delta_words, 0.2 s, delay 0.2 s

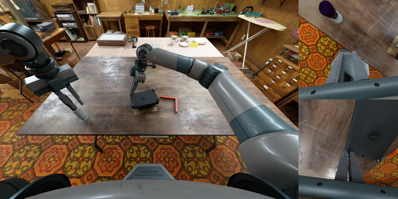R -111 467 460, -35 93 -12, 32 0 -95, 4. L -330 361 275, 0 100 0, 71 0 70, 22. Base. Head 0 50. Camera 1369, 0 77 64, 100 0 0

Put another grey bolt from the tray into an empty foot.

R right 1 down 2 near 2 close 4 L right 0 tipaway 0 B500500500 E500500
